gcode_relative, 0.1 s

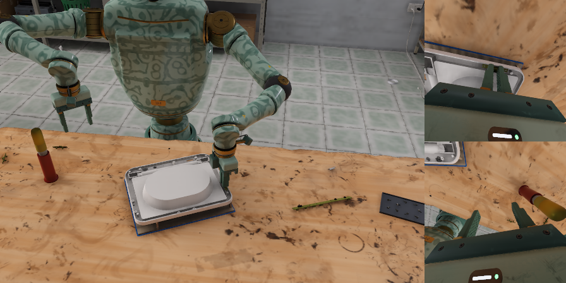R 461 -190 202, 1 0 -100, 64 -76 0, 70. L 525 300 63, 0 1 -100, 90 43 0, 9. Base. Camera 1469 375 937, -79 -10 -60, -12 99 0

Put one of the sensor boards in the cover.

T2 G91 G1 X0.3 Y1.0 Z-1.0 A0.0 B0.0 C0.0 S6.3
